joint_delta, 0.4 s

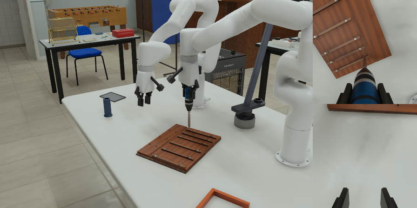R joints 7 -17 2 154 5 36 -110, 418 -269 131, 12 6 -99, 90 42 14, 47. L joints 7 -2 52 121 2 61 58, 293 -63 211, -2 0 -100, 0 -100 0, 37. Camera 1018 978 688, -44 -81 -39, -88 48 -3

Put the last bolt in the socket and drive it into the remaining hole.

R500500500500499500501500 L499487497508513495489490
